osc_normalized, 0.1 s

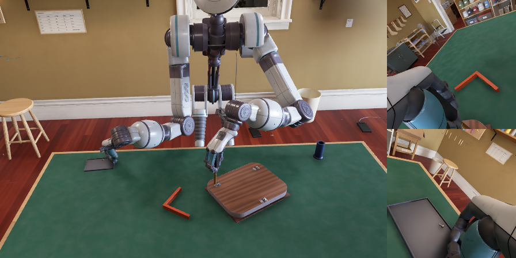R 436 -570 762, -6 -6 -100, -83 -55 8, 0, tips 24 48 133, 28 68 136, 9 54 81. L 698 -47 919, 3 -3 -100, -77 64 -4, 23, tips 23 -38 153, 34 -81 154, 9 -81 154. Base. Camera 1793 -144 1795, -85 0 -53, 2 100 -3

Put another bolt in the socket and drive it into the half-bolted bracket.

[0.000, 0.000, 0.000, 0.000, 0.000, 0.000, 1.00, 0.000, 0.000, 0.000, 0.000, 0.000, 0.000, 0.000, 0.000, 0.000, 0.000, 0.000, 0.000, 0.000, 0.000, 0.000, 0.87, 0.000, 0.000, 0.000, 0.000, 0.000, 0.000, 0.000, 0.000, 0.000, 0.000, 0.000, 0.000]
